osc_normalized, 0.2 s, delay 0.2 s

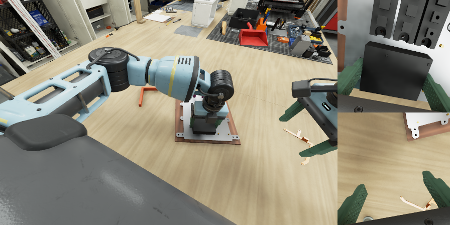R 489 -180 200, 0 0 -100, 91 42 0, 91. L 518 40 41, 0 1 -100, 43 -91 -1, 90. Base. Head 28 52. Camera 198 35 490, 54 29 -79, 47 -88 0

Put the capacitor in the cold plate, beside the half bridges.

[0.000, 0.000, 0.000, 0.000, 0.000, 0.000, -0.65, 0.000, 0.001, -0.008, 0.000, 0.000, 0.000, -0.46, 0.000, 0.000, 0.000, 0.000, 0.000]
